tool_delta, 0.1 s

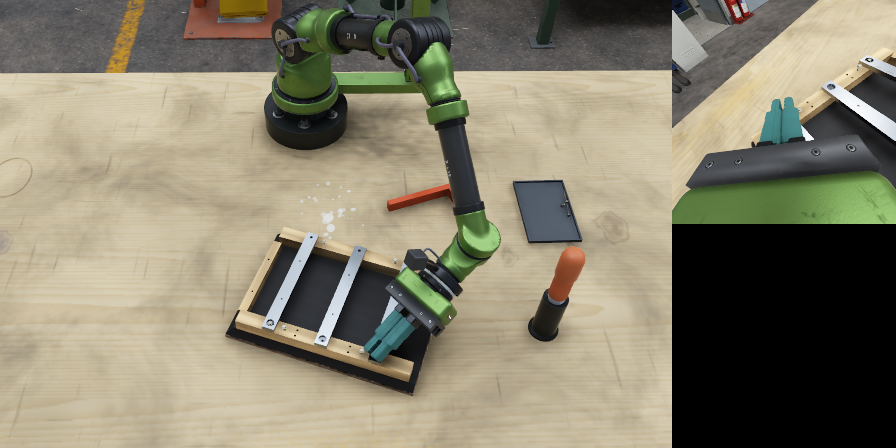R 61 916 526, -68 43 -59, -65 0 76, 5. Camera 983, 0 77 64, 100 0 0

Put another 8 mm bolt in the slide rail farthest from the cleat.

R499500501500500500515
